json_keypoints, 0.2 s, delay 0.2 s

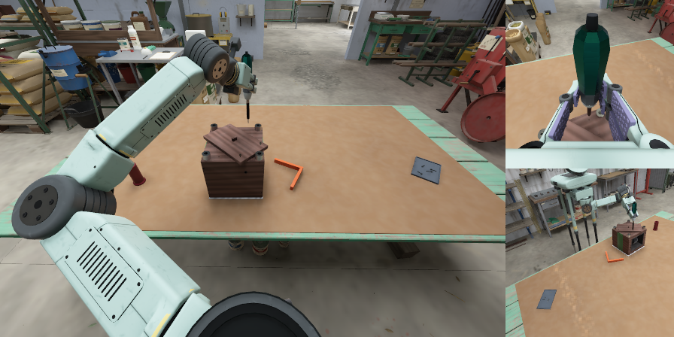R 874 20 354, 82 -31 -49, -34 -94 1, 28. Base. Head 0 43. Camera 239 0 575, 73 0 -68, 0 -100 0
{"arm": {"points": [775.6, 56.8, 412.1, 882.1, 42.7, 353.5, 865.4, -2.8, 354.1]}, "base": [0.0, 0.0, 0.000], "head": [0.005, 0.751]}

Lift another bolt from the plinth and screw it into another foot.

{"arm": {"points": [776.3, 21.4, 411.9, 878.0, -6.3, 353.6, 871.0, -25.1, 353.9]}, "base": [0.2, -0.2, 0.000]}
